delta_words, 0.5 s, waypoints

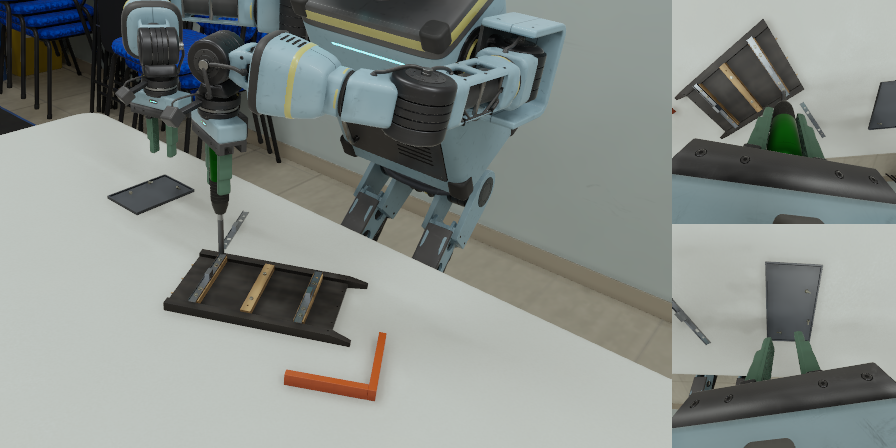R -302 599 1294, 0 100 0, -92 0 39, 30. L -152 529 1029, 0 100 0, -53 0 85, 31. Base. Camera 1461, 4 50 87, 100 -8 0

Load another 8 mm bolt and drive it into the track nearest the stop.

R right 0 close 1 L down 6 near 1 tipaway 0 close 31
